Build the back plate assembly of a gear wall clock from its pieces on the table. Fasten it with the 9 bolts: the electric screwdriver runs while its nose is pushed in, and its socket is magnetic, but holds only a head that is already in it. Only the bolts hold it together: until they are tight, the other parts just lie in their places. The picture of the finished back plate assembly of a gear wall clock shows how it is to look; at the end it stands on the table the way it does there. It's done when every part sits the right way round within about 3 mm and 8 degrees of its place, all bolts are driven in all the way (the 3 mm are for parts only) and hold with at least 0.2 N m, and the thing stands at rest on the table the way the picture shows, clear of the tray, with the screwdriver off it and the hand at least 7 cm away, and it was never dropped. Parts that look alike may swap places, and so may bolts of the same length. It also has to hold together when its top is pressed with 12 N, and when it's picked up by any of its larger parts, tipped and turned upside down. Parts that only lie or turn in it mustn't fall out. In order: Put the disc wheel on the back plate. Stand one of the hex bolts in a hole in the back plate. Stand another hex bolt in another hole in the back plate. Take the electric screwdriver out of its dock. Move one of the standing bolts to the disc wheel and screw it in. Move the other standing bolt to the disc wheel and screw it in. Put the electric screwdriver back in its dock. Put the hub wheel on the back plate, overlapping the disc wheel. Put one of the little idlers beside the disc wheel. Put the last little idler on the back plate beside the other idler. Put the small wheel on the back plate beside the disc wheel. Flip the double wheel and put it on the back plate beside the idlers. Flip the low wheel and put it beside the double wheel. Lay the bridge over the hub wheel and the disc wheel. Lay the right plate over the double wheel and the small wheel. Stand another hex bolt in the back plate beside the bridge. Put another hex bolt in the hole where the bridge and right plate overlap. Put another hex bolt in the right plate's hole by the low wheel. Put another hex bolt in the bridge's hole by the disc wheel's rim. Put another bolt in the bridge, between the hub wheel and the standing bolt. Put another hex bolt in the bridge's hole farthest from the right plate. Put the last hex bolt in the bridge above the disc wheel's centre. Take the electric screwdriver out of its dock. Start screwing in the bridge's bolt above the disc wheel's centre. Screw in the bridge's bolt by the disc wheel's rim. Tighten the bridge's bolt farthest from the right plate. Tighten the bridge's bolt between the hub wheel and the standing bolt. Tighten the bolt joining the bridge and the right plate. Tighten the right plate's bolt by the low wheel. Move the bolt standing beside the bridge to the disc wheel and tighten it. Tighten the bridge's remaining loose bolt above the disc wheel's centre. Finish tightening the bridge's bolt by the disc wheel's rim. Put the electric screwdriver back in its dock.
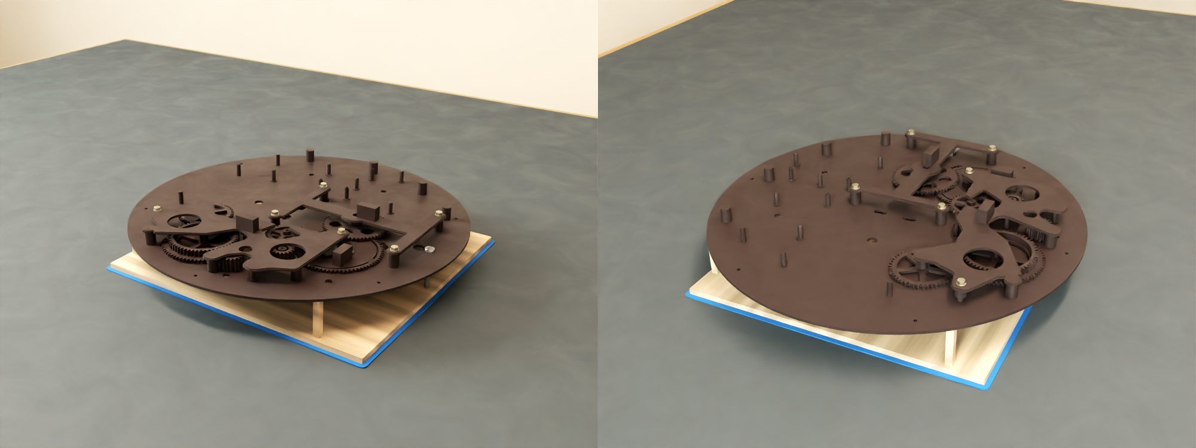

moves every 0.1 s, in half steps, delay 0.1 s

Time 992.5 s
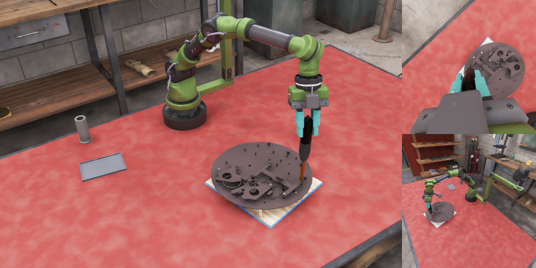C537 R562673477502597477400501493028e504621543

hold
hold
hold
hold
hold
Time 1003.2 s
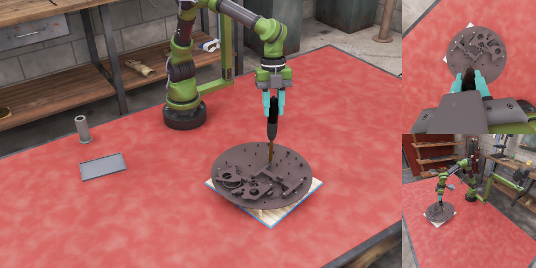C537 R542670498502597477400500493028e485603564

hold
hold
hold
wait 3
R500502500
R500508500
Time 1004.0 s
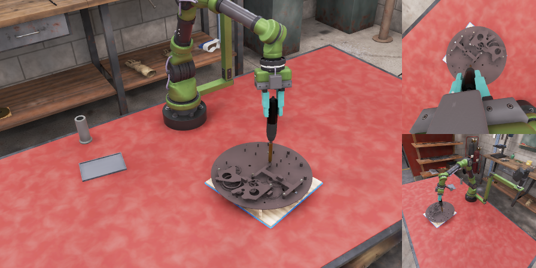C537 R542670498502597476400500493028e485603564

R500508500
R500508500
hold
R500510500
R500510500
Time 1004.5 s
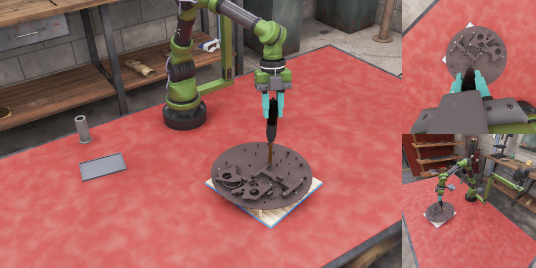C537 R542671498501597476400500493028e485603564

R498510501
hold
hold
hold
hold
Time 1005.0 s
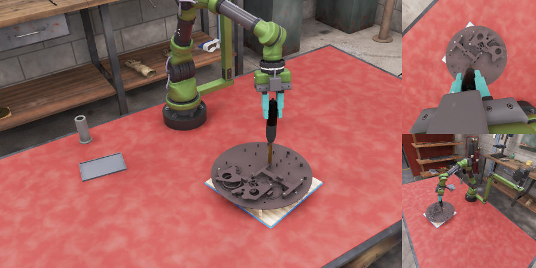C537 R542672498502597477400500493028e485603564

hold
hold
hold
hold
hold
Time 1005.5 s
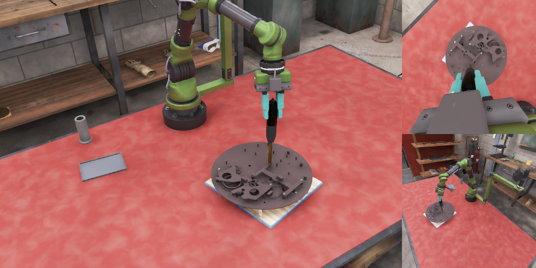C537 R542672498502597477400500493028e485603564

hold
hold
hold
hold
hold
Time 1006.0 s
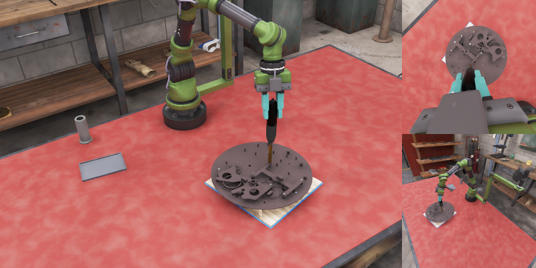C537 R542672498502597477400500493028e485603564

hold
hold
hold
hold
hold
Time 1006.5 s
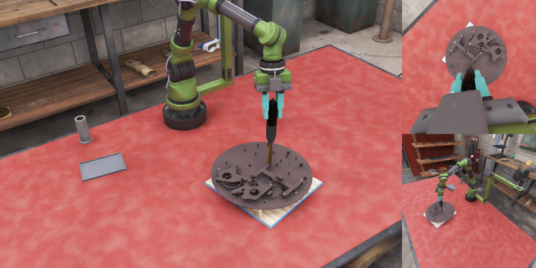C537 R542672498502597477400500493028e485603564

R500508500
hold
R500508500
R497508499
R497510499
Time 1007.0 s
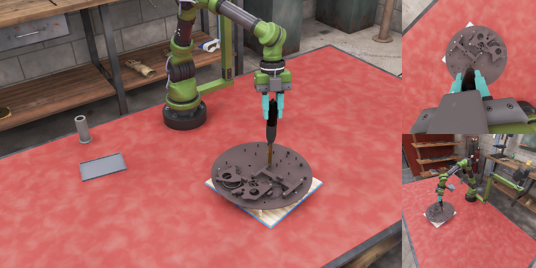C537 R541672498502597477400500493028e485603564

R498510501
hold
R498510501
R497512499
hold
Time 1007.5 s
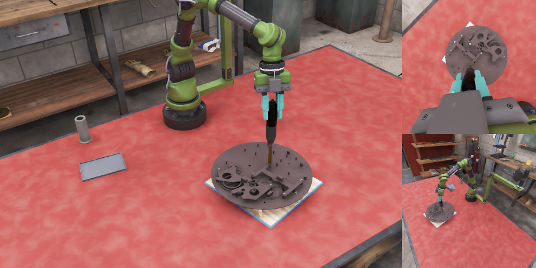C537 R541672498502597476400500493028e485603564

hold
hold
hold
hold
hold
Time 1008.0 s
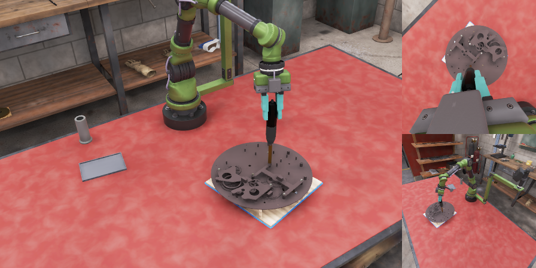C537 R541673498502597476400500493028e485603564

hold
hold
hold
hold
hold
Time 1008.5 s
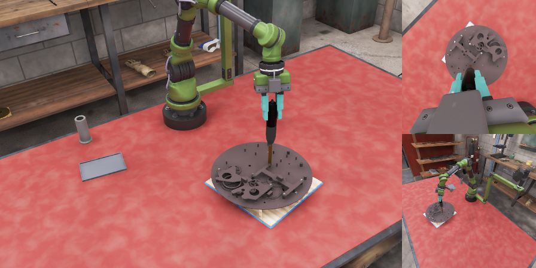C537 R541673498502597476400500493028e485603564

hold
hold
hold
hold
hold
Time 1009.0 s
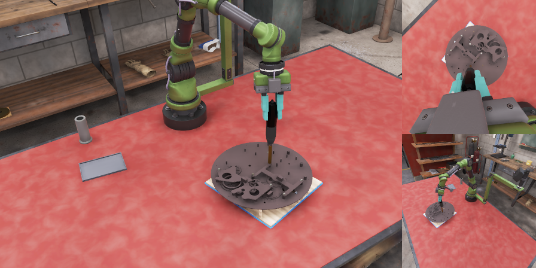C537 R541673498502597476400500492028e485603564

hold
hold
hold
hold
hold
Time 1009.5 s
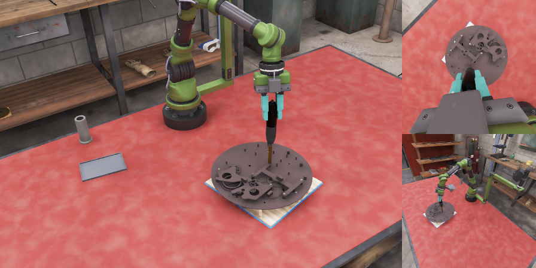C537 R541673498502597476400500493028e485603564

hold
hold
hold
hold
hold
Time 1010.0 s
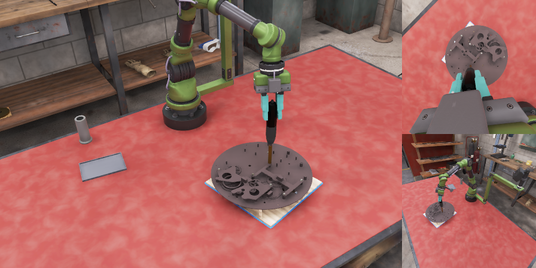C537 R541673498502597476400500493028e485603564

hold
hold
hold
hold
hold
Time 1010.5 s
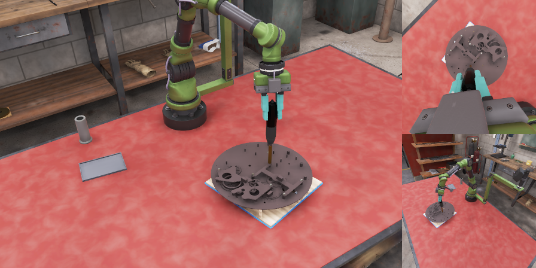C537 R541673498502597476400500493028e485603564

hold
hold
hold
hold
hold
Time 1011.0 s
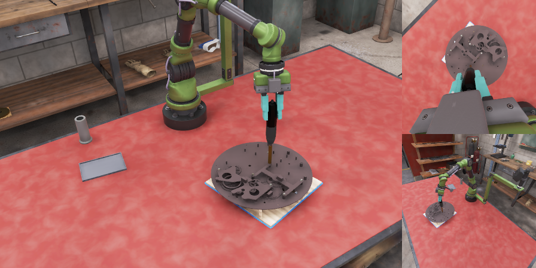C537 R541673498502597476400500493028e485603564

hold
hold
hold
hold
hold
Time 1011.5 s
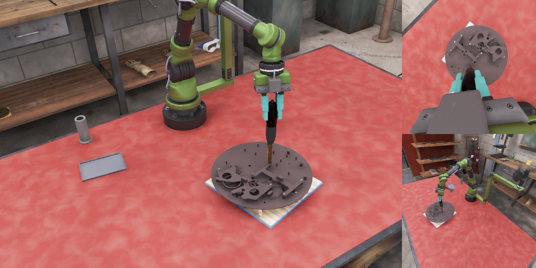C537 R541673498502597476400500493028e485603564

hold
hold
hold
hold
hold
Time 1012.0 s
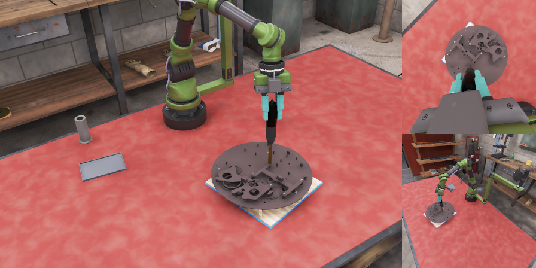C537 R541673498502597476400500493028e485603564

hold
hold
hold
hold
hold
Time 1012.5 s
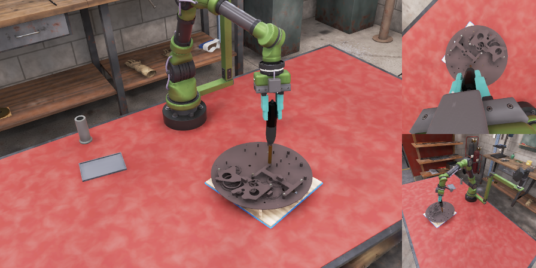C537 R541673498502597476400500493028e485603564

hold
hold
hold
hold
hold
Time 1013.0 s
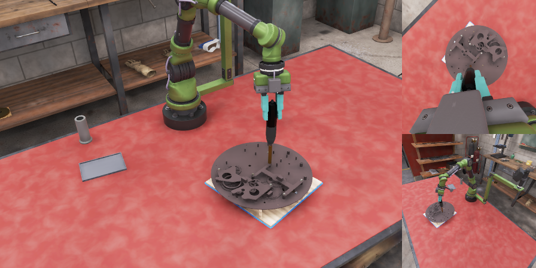C537 R541673498502597476400500493028e485603564

hold
hold
hold
hold
hold
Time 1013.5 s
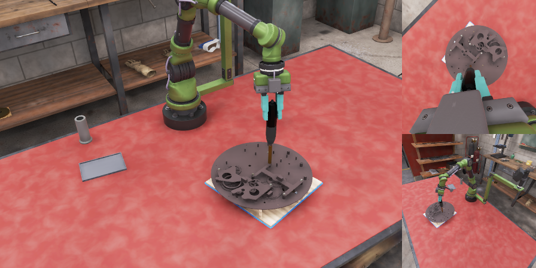C537 R541673498502597476400500493028e485603564

hold
hold
R500506500
R498500501
R497492499
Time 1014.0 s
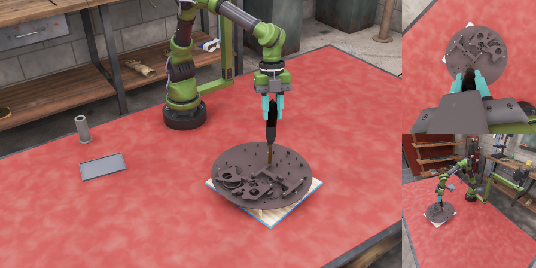C537 R541672498502597476400500493028e485603564

R492474495
R484454486
R469448470
R457456454
R453472447
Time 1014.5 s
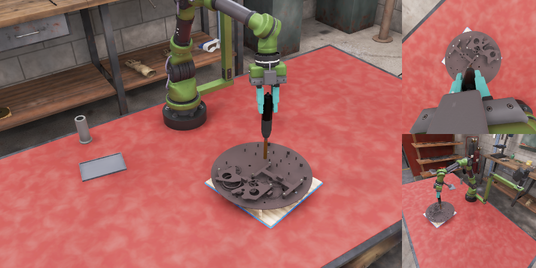C537 R535662492502597477400500493028e483603564

R455488450
R468496464
R482498478500498500500
R491498489
hold
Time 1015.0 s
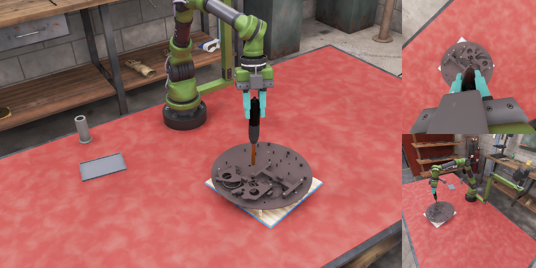C537 R527661483502597477400500492028e482603560

hold
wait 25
R500500500
R501508502
R502520503
R505530504
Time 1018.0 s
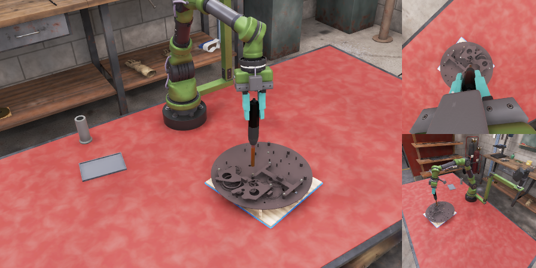C537 R527663484502597477400500492028e482603560

R503534505
R500526504
R499514503
hold
R498500501
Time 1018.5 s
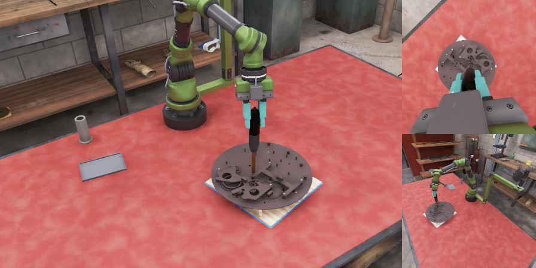C537 R528670484502597477400500492028e482603560

hold
R500498500
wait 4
R498500501
hold
R500498500
hold
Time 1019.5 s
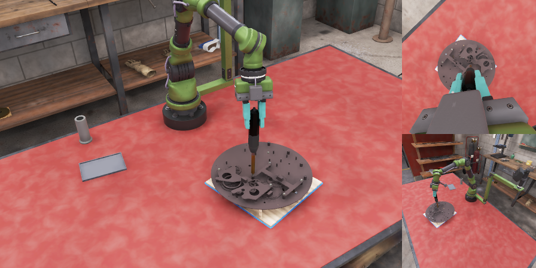C537 R528670485502597477400500492028e482603560

hold
hold
R499498498
hold
hold
R498498501
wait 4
R500504500
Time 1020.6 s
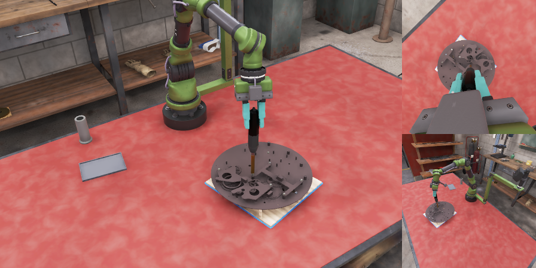C537 R527670484502597477400500492028e482603560

R501508502
R501508502
R500506500
R500510500
R500510500
